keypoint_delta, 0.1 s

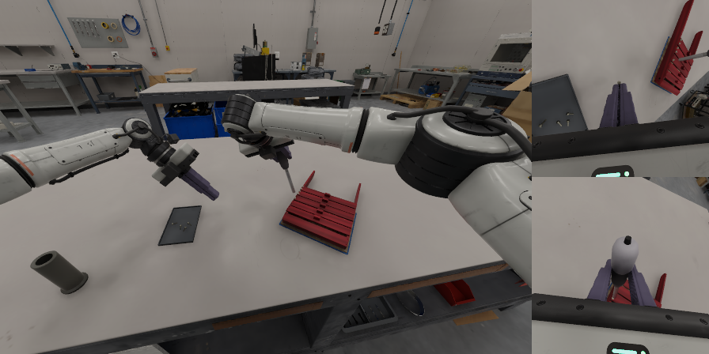R 54 271 500, 39 67 63, 91 -39 -15, 29. L -164 368 426, 63 78 -1, 77 -62 11, 2. Base. Camera 450, 0 57 82, 100 0 0

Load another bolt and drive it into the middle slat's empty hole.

R494473490499489510482502511 L507509504514483495524480506 B500500500
